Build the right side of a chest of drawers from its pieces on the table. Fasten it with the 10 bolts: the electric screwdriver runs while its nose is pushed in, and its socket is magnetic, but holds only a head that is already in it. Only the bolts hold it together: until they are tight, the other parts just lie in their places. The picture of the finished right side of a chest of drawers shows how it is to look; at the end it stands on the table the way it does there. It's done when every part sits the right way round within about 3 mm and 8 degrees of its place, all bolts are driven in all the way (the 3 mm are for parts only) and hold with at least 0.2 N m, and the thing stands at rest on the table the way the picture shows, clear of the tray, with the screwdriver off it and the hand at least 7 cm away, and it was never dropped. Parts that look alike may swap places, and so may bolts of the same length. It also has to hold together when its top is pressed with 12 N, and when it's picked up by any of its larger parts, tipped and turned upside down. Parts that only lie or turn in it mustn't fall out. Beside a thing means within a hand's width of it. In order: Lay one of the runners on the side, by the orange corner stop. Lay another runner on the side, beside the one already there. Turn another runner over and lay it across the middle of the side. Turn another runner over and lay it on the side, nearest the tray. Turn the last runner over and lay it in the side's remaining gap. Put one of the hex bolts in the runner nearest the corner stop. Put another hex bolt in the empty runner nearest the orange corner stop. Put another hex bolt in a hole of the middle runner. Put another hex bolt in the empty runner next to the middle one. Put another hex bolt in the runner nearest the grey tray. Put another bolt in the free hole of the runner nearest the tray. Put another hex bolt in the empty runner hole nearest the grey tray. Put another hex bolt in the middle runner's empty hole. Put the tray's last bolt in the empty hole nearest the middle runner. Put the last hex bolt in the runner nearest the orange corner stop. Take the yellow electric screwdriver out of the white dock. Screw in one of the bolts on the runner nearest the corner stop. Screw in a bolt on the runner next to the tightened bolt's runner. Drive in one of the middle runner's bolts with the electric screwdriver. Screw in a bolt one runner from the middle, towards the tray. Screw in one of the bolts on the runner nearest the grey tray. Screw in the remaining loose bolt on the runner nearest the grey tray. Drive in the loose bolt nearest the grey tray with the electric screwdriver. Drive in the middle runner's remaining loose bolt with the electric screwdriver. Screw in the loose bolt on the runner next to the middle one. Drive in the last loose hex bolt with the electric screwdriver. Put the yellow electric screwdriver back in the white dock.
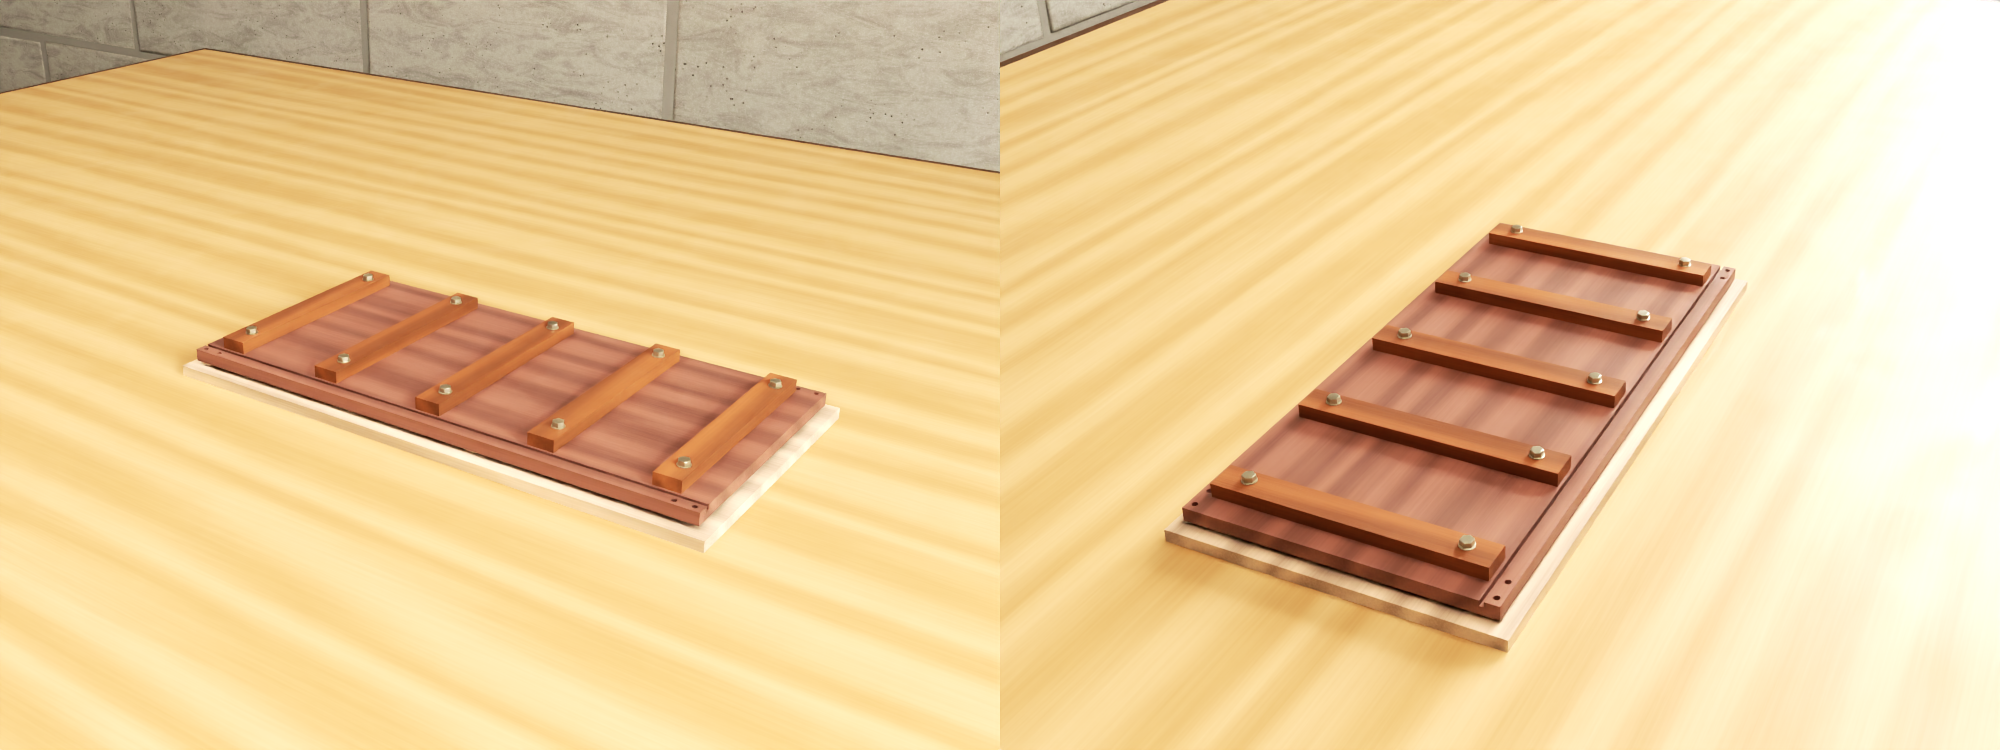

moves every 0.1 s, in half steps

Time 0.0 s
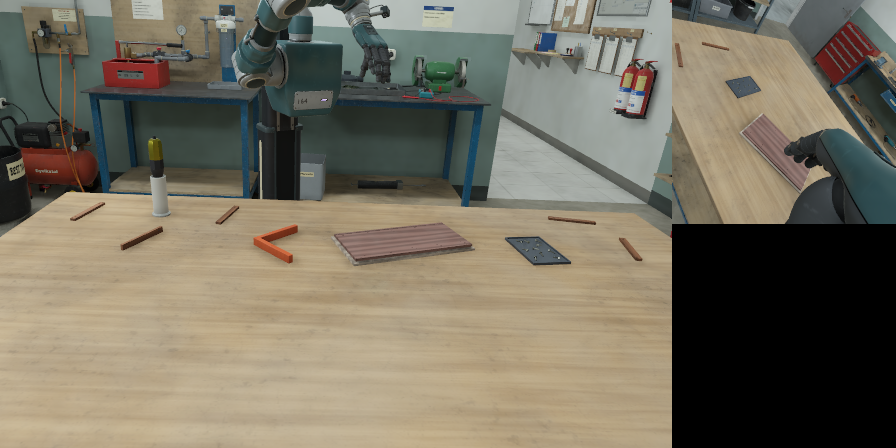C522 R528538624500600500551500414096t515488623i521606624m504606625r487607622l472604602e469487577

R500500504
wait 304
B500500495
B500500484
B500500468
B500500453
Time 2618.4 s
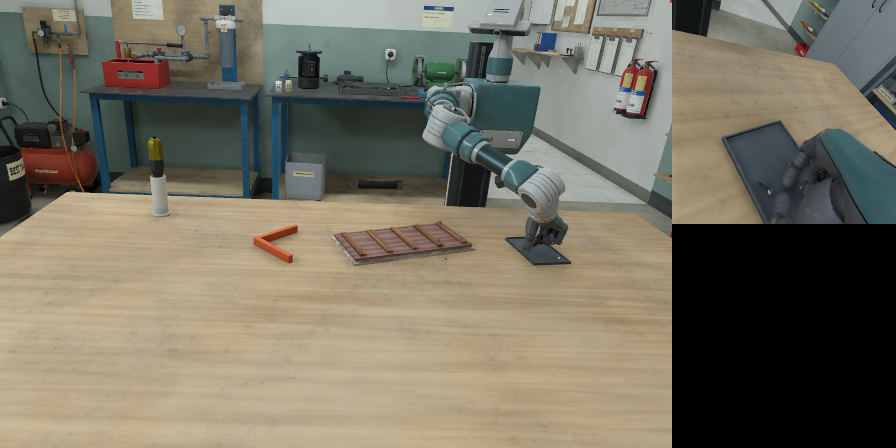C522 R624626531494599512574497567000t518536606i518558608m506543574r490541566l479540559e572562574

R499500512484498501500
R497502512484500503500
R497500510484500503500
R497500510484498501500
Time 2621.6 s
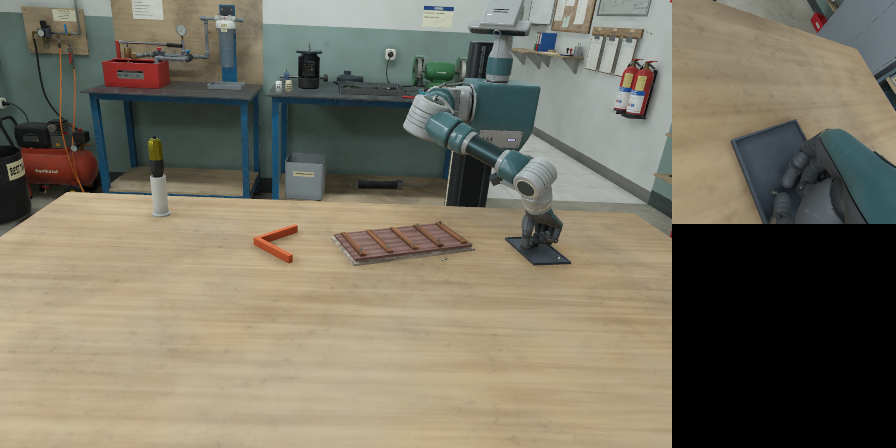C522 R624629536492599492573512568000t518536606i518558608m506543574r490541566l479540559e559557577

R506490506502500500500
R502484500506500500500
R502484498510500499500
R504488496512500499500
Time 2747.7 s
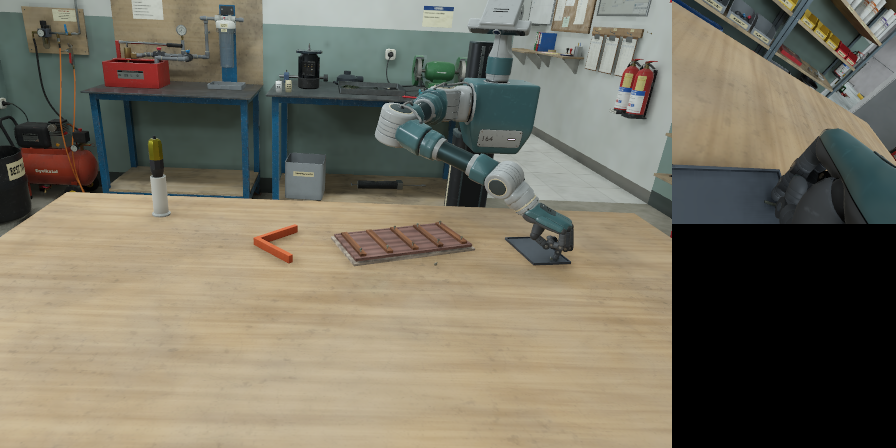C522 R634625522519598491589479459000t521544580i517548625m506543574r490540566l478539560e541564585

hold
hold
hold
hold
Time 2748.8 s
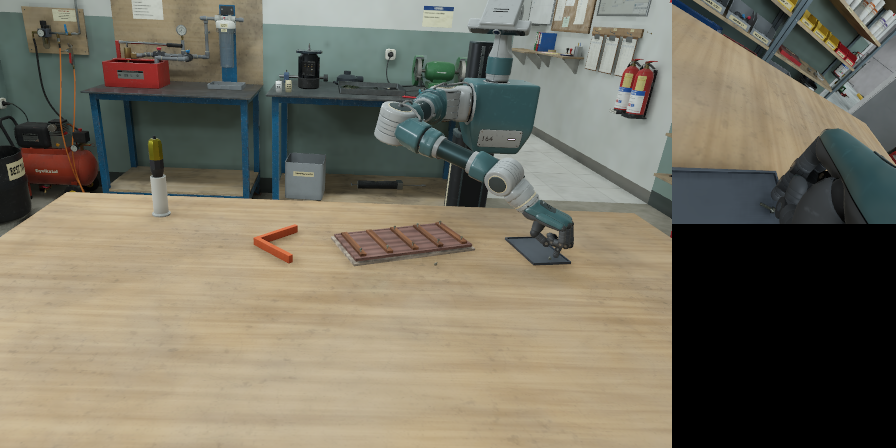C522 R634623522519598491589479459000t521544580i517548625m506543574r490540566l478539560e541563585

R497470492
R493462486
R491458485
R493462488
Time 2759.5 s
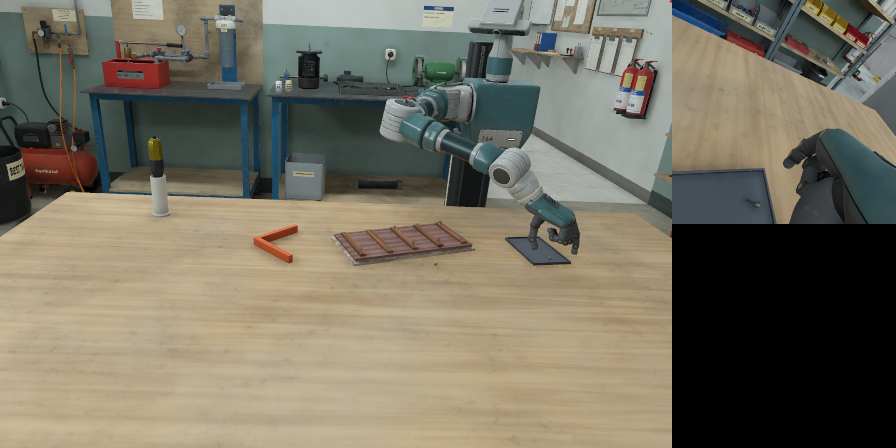C522 R631620520514599505589490455046t515506622i515590626m506543574r490540566l479539560e545561583

R498536506512502505500t501510485i500491485
R500518504t501511489i501489483
Rt501512495i501491489
Rt501510498i501490495
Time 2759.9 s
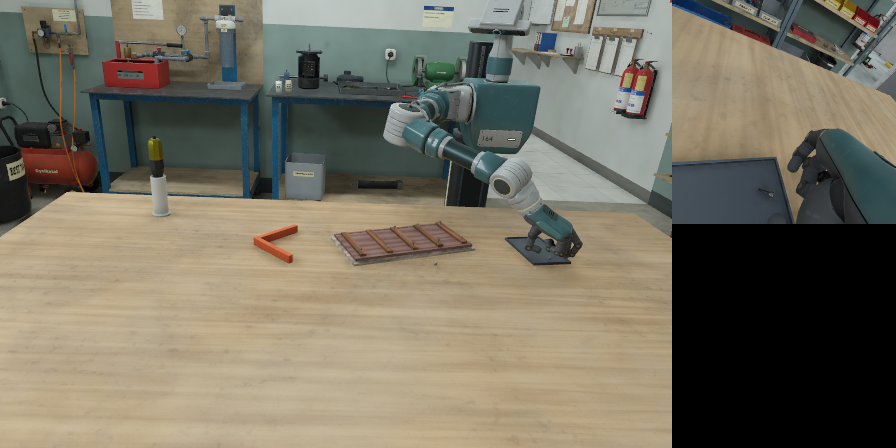C522 R631625521512599511589494454026t517520607i516577609m506543574r490540566l479539560e547563582

Rt501511500i501490499
Rt501507500i502488500
Ri501488500
Ri501493500
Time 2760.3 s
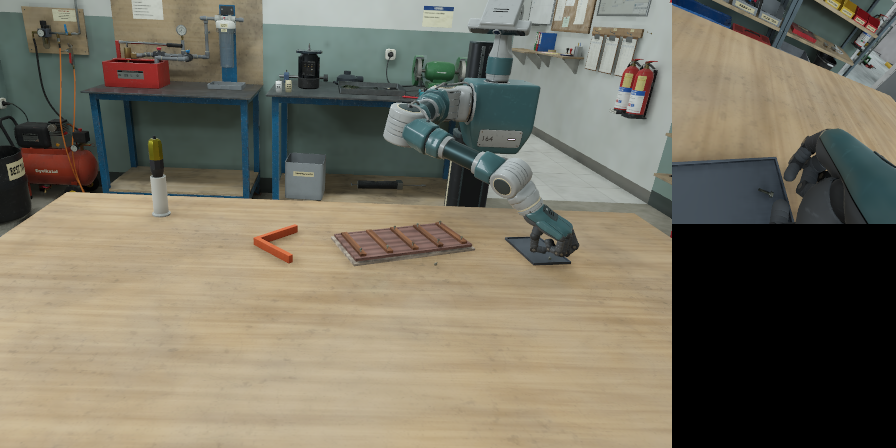C522 R631625521512599511589494454008t518530607i518564608m506543574r490540566l479539560e547563582

Rt500504500i501495500
Ri500499500
Rt500503497i501491496m500500498r500500499l500500499
Rt501511493i503484491m500500497r500500497l500500497
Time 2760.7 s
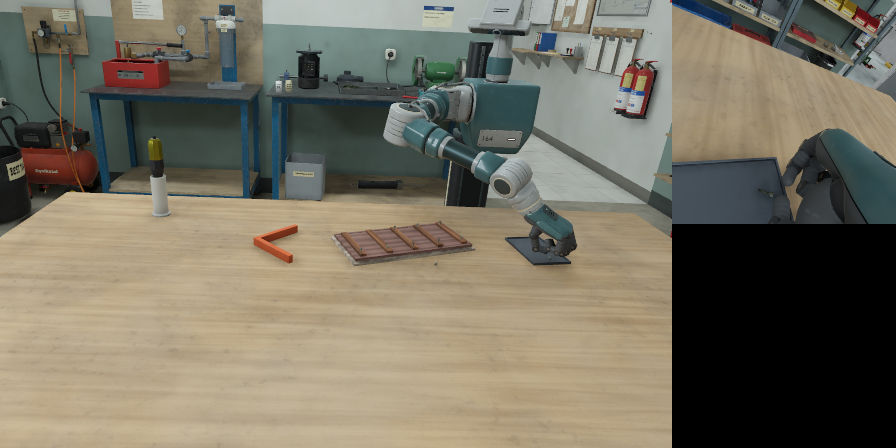C522 R631625521512599511589494454003t518534607i518560608m506543574r490540566l479539560e547563582

Rt502518488i504479486m500500497l501500497
Rt502515493i503488493m500500497r500500497l501501497
R502488502t499498503i498508505m500500502r500500502l500500502
R502470502r500500502l500500502
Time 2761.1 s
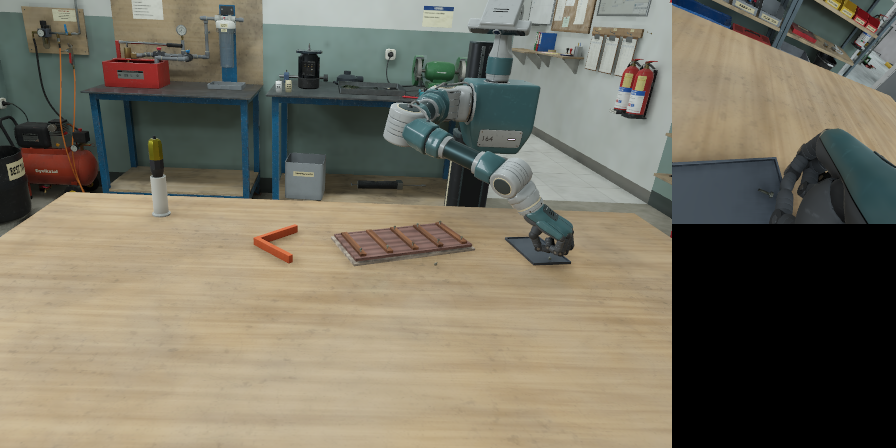C522 R631625521512599511589494454000t518540604i520551605m506543571r490540563l479539557e547562582

R502456502t500497503m500500502
R500454502m500501502r500500502l500500501
R500466502t500499501i500501500l500500501
R500482502r500500501
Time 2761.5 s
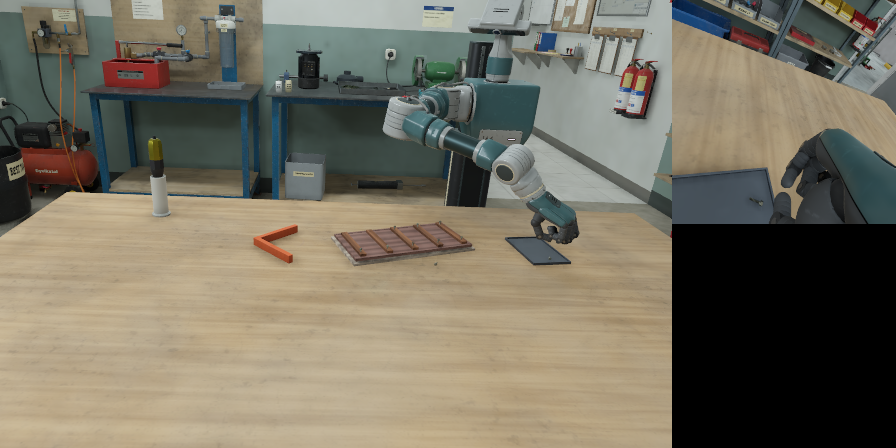C522 R631617521512599511589494454000t518537606i518558608m506543574r490540566l479539559e546558582

hold
hold
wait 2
Rt500495500i499504500
Rt500490501i499510500
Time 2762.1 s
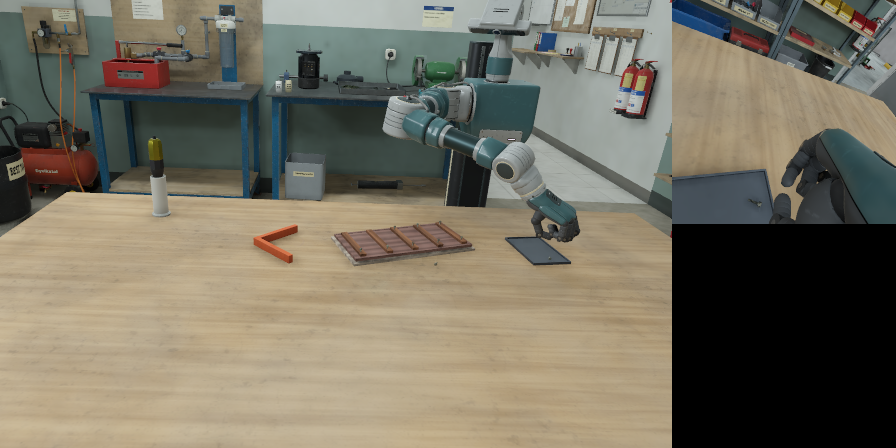C522 R631616521512599511589494454003t517534606i518560608m506544574r490540566l479539559e546558582

Rt499485500i498515499
Rt498484501i498517500
Rt497484508i498517509
Rt498484514i499517517
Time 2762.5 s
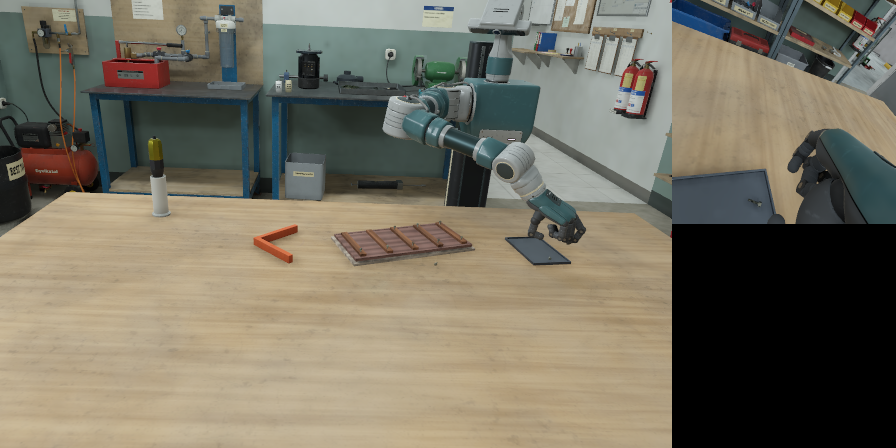C522 R631616521512599511589494454032t515515611i515581614m506544574r490540566l479539559e546558582

Rt501481515i499518515
Rt502480510i500515508
Rt502482503i500511501
Rt499489500i500509499
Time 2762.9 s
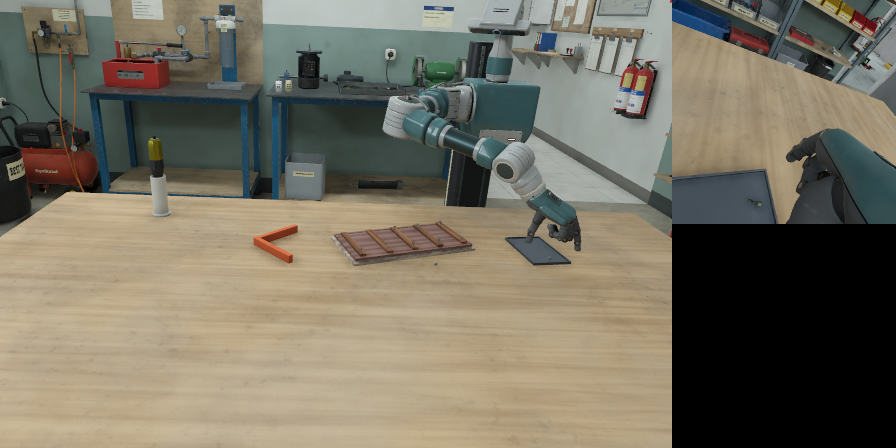C522 R631616521512599511589494454063t517494624i515600625m506544574r490540566l479539559e546558582

Rt498494499
hold
hold
hold
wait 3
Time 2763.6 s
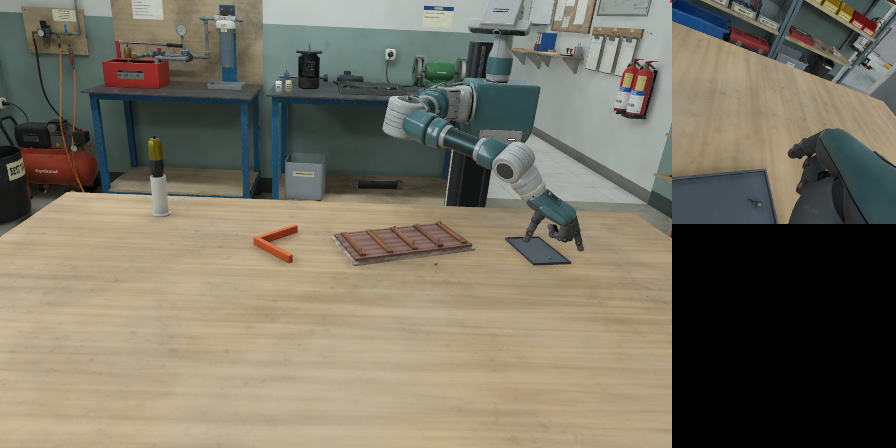C522 R631616521512599511589494454072t515488623i515605624m506544574r490540566l479539559e546558582

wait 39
Rt500510501i500496501
Rt500515502i500490502
Rt500515498i500488501
Rt500513493i500487496
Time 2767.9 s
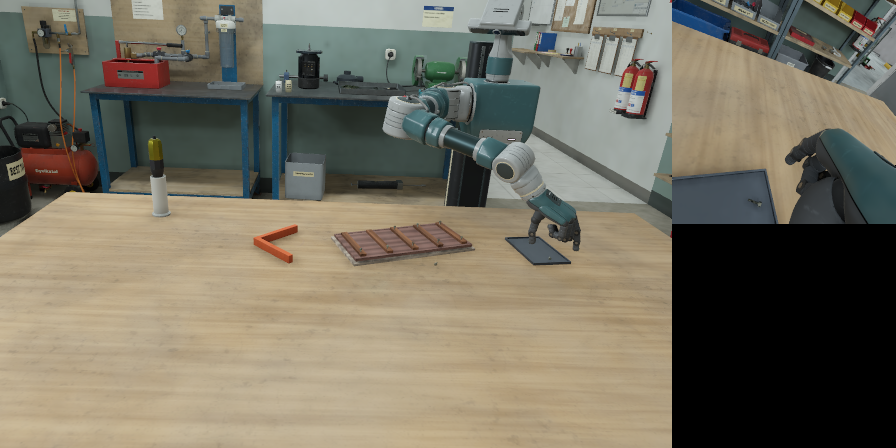C522 R631616521512599511589494454051t515503623i515594626m506544574r490540566l479539559e546558582

Rt500512485i500489492
Rt501511485i501488485
Rt501510489i501489486
Rt501512495i501490490
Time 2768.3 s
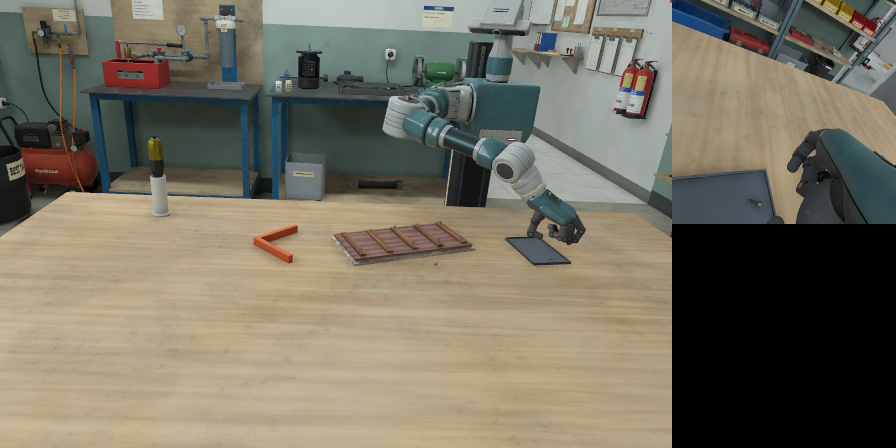C522 R631616521512599511589494454028t516517608i516577610m506544574r490540566l479539559e546558582

Ri501490496
Rt501511499i501490499
Ri501488500
Ri501488501
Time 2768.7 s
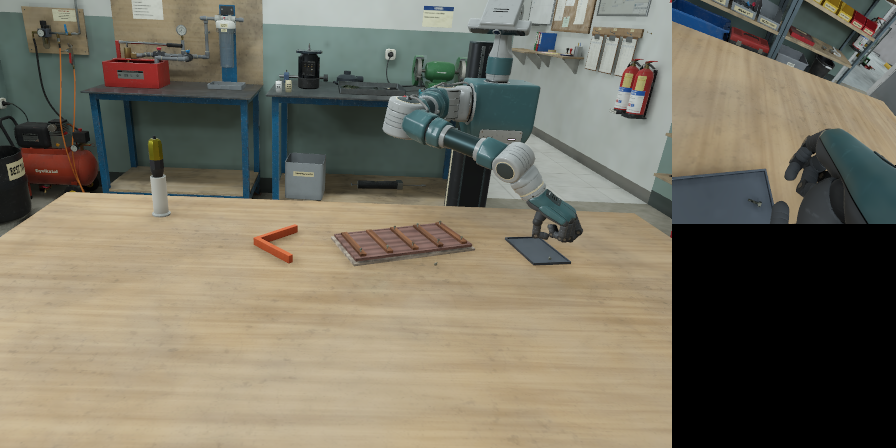C522 R631616521512599511589494454010t517529606i517565608m506544574r490540566l479539559e546558582

Ri501495500
Rt501504500i501495500
Rt500504500i500499499
Rt500500498i501492497m500500499r500500499l500500499
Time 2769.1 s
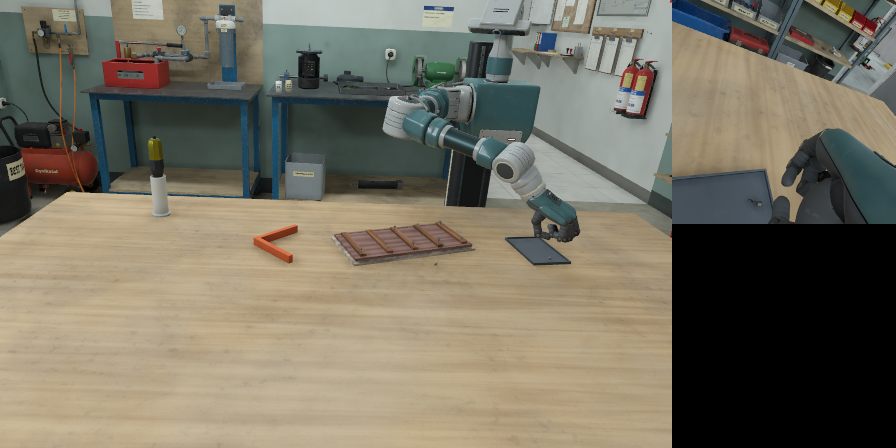C522 R631616521512599511589494454003t518533606i518559608m506544574r490540566l479539559e546558582

Rt501508495i503486493m500500497r500500497l501500498
Rt502516490i504481488l501500497
Rt502516492i503487491m500500497r500500497
Rt499497504i498509505m500500502r500500502l500500502
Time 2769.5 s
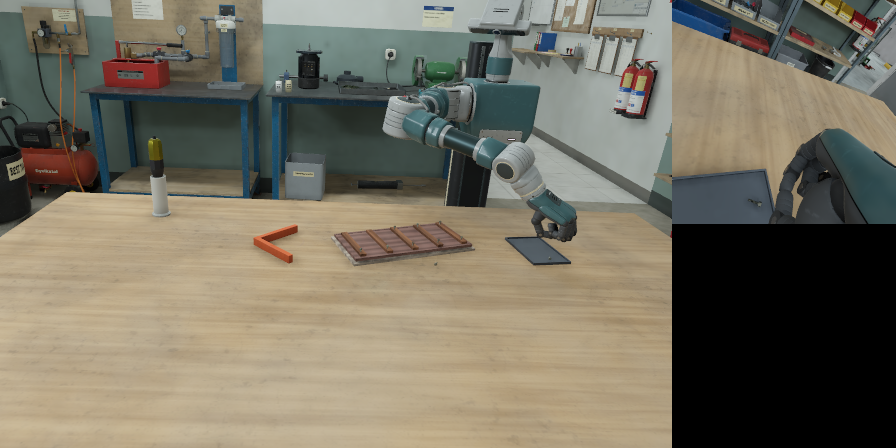C522 R631616521512599511589494454000t518538603i520550604m506544571r490540563l479539557e546558582

Rt499498502r500500502l500500502
Rt500497503
Rr500500501l500500501
Ri500501500
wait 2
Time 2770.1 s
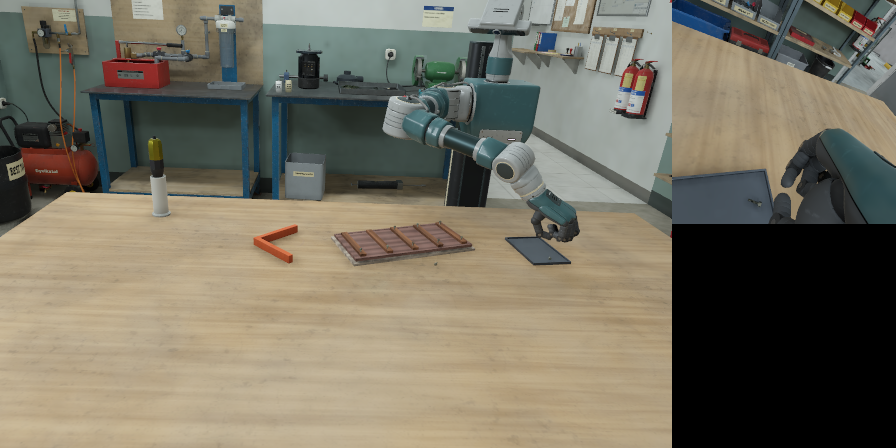C522 R631616521512599511589494454000t518536606i519558608m506544574r490540566l479539559e546558582

R502510502
R502528502
R502542502
R502542502
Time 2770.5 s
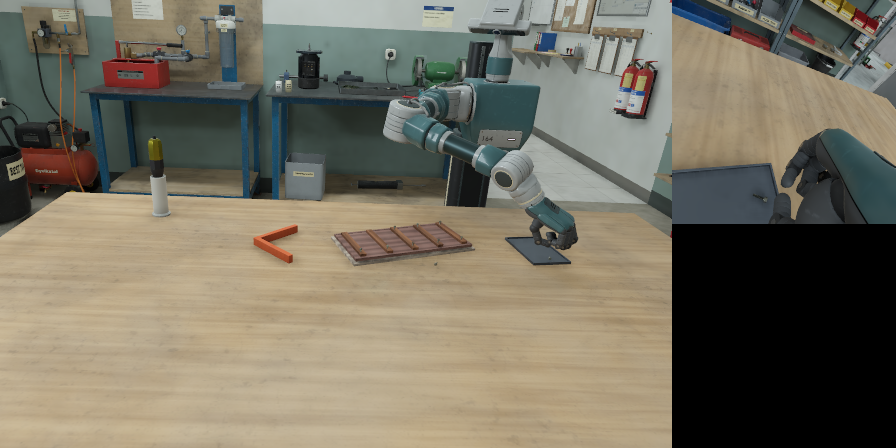C522 R631622521512599511589494454000t518536606i519558608m506544574r490540566l479539559e546561582

R502532502
hold
hold
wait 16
R502500504
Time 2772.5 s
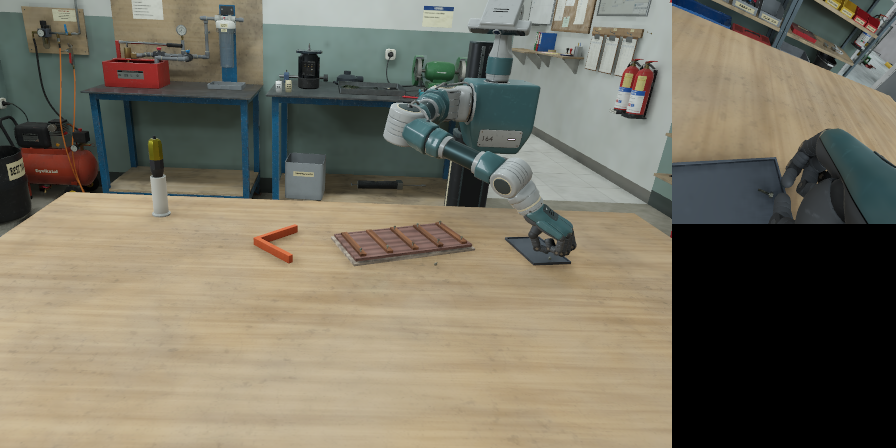C522 R631625521512599511589494454000t518536606i519558608m506544574r490540566l479539559e547563582

R502502506500498500500
R505504510
R505506510500498500500
R505506512500496500500
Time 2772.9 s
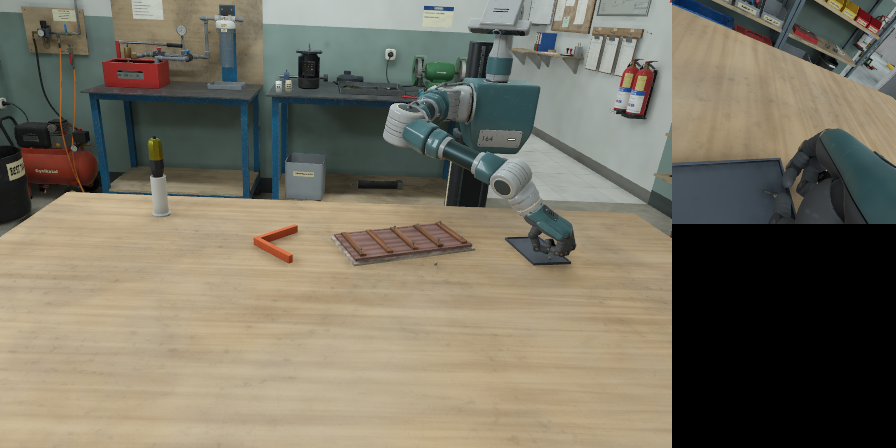C522 R631626522512599511589494455000t518536606i519558608m506544574r490540566l479539559e547563582

R505506510
R505504508
R504506506
R502510504500498500500
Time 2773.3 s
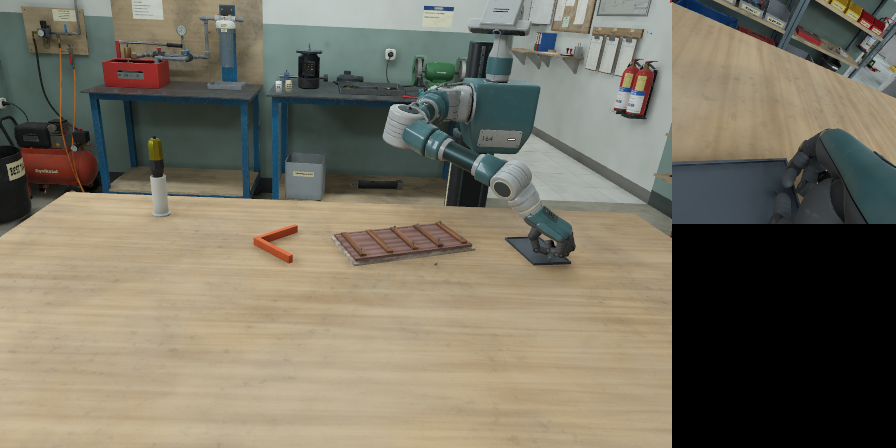C522 R632627523512599511590494456000t518536606i519558608m506544574r490540566l479539559e546564582

R502510504
R502508502
R502508502
R502508502
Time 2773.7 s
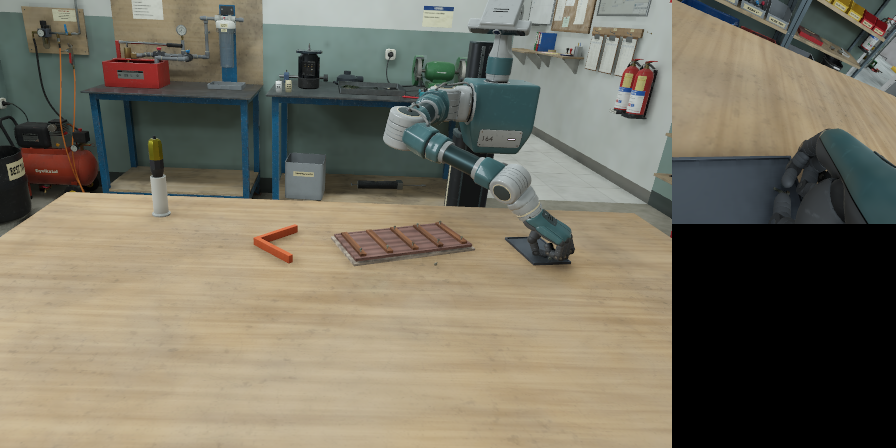C522 R632629523512599511590494457000t518536606i519558608m506544574r490540566l479539559e547565582

R502506504
R502498502
hold
Rt500500501
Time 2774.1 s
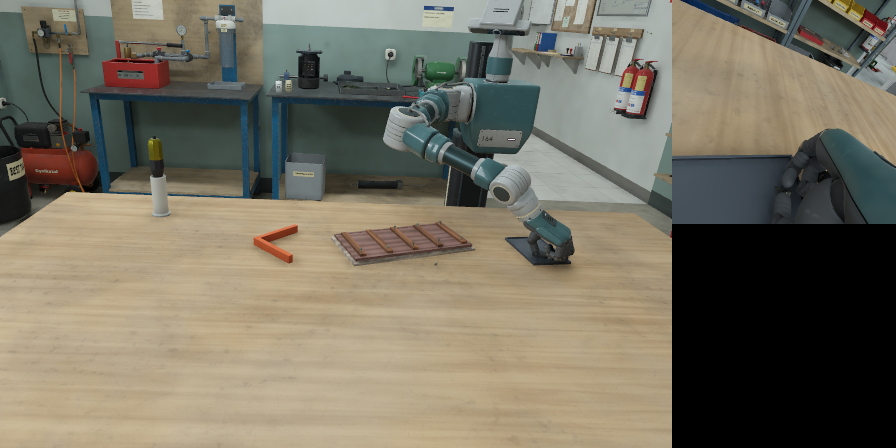C522 R632629523512599511590494457000t518536606i519558608m506544574r490540566l479539559e547565582

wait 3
Ri500499500
Rt500504500i501495500
R502500504
Rt499504500i500495500
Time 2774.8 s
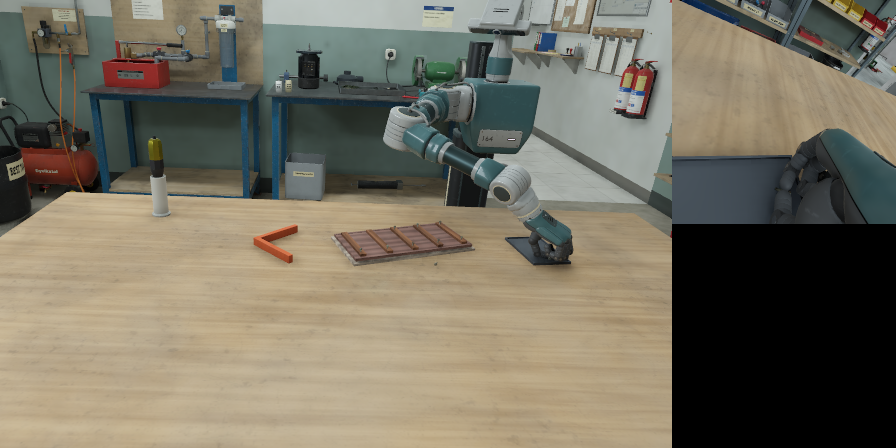C522 R632629523512599511590494457000t518539607i519554608m506544574r490540566l479539559e547565582

Rt500504500i500497500
hold
Rt500501498i500498498m500500499r500501499l500500499
Rm500500497r500501498l500501498
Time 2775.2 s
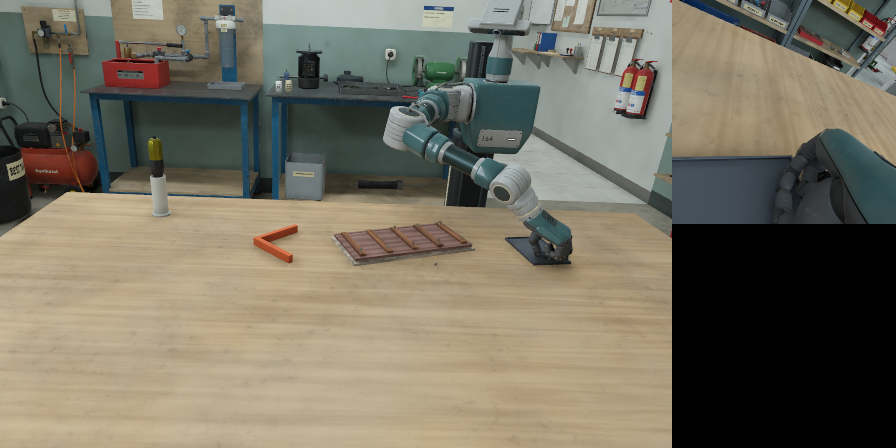C522 R632629524512599511590494457000t517540607i519553609m506544574r490540566l479539559e547565582

Rr500500497l501500497
Rm500500497r500500497l501500497
Rm500500497r500500497l500501498
hold
Rr500501499l500501499
Rr500501499
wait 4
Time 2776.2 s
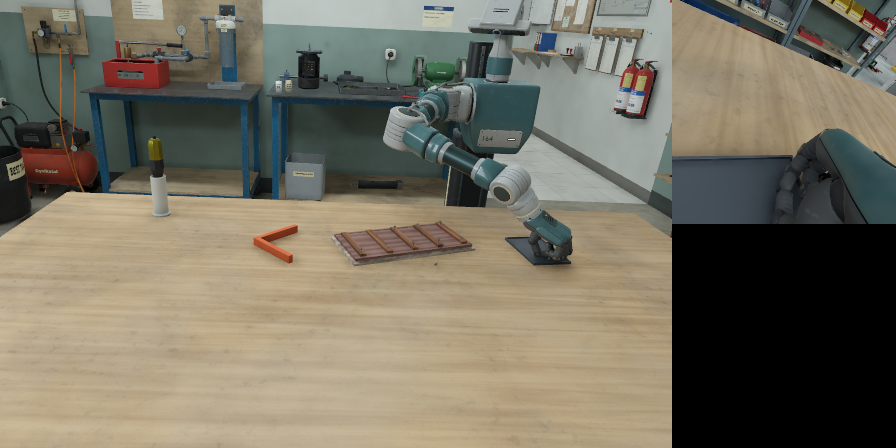C522 R632630523512599511590494457000t517540606i519553608m507544569r490541561l479540555e547565582

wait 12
Rt501501500
hold
hold
Rt500501500
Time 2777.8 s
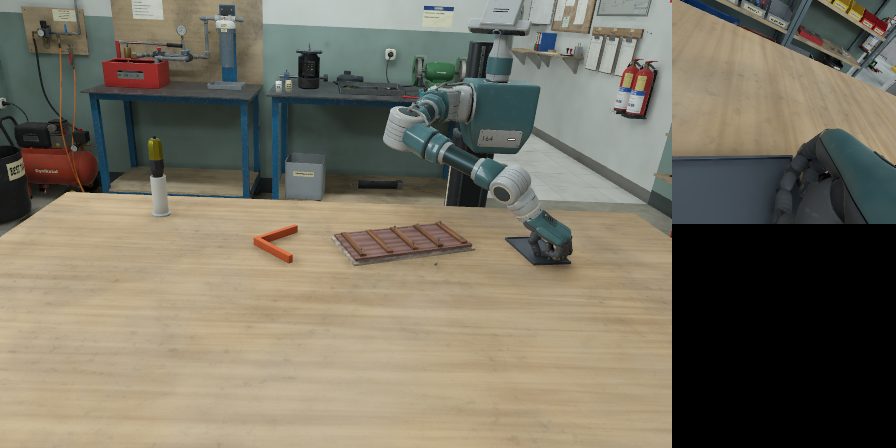C522 R632630523512599511590494457000t518539606i519553608m507544569r490541561l479540555e547565582

hold
hold
hold
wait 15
Rt500501500i500499500
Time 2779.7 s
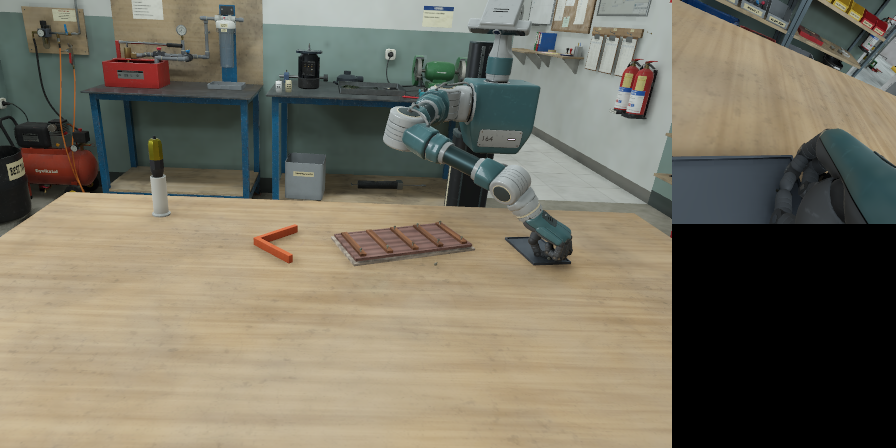C522 R632630523512599511590494457000t518540606i519553608m507544569r490541561l479540555e547565582

Rt500499500i500501500
Rt500498500i500502500
Rt500497500i500503500
Ri499504500m500500501r500500501l500500501
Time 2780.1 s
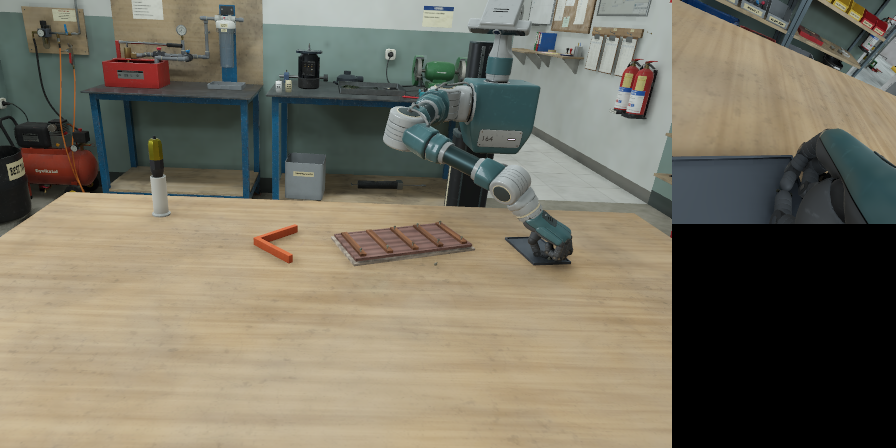C522 R632630523512599511590494457000t518538606i519554608m507544569r490541561l479540555e547565582

Rm500499503r500499503l500500502
hold
R500496500i500501500m500500502r500500502
R498486496m500500502r500500502l500499502
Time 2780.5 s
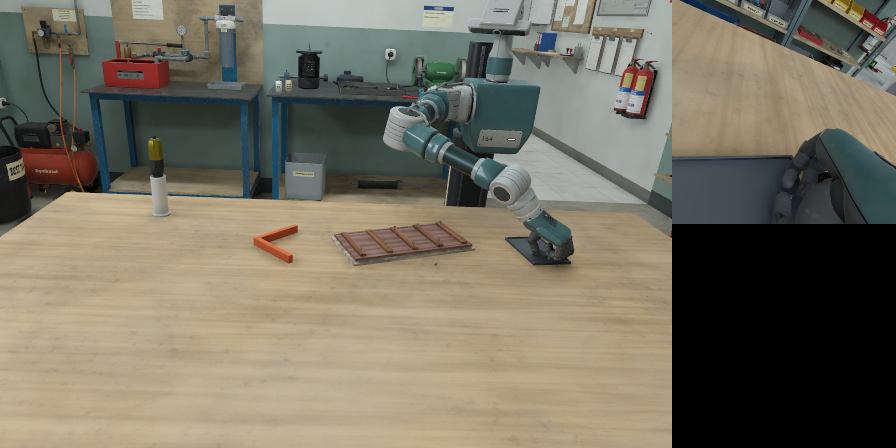C522 R632629523512599511590494457000t518537606i518557608m507543571r490540563l478540557e547565582

R495476490m500500502
R495472486r500500502l500499502
R495476488m500500501
R498486494
